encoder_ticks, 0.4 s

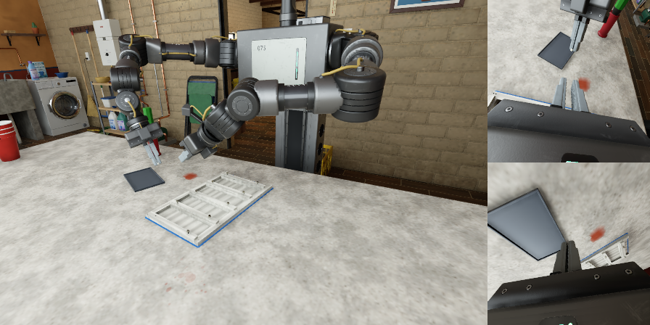R joints 99 44 -118 99 -45 18 -95, 536 -240 56, 0 45 -89, -89 42 20, 2. L joints 78 17 -87 89 -42 6 69, 542 -90 105, 0 -78 -63, -100 0 0, 11. Torso joints 649. Base. Camera 1031 457 388, -75 -52 -40, -56 83 -3
3172,2550,701,3170,1539,2254,971,2,2930,2241,1063,3062,1572,2116,2838,11,649,0,0,2048

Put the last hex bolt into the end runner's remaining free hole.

3062,2625,755,3228,1774,2323,715,0,2894,2222,1068,3135,1626,2044,2868,11,654,0,0,2048
